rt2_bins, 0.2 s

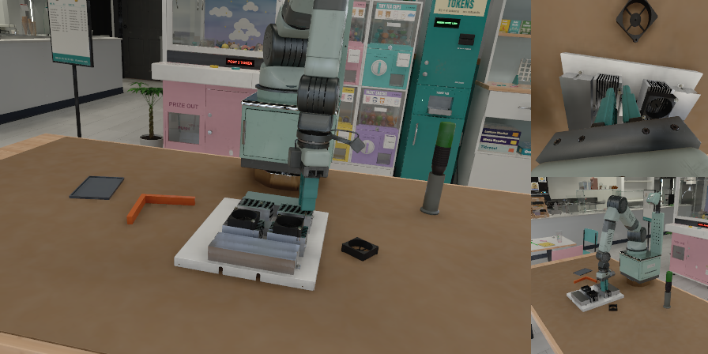R 376 94 89, 0 0 -100, 95 31 0, 15. Camera 1210 152 428, -93 -17 -33, -20 98 7

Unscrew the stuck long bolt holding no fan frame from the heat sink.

0 128 128 124 128 128 128 214
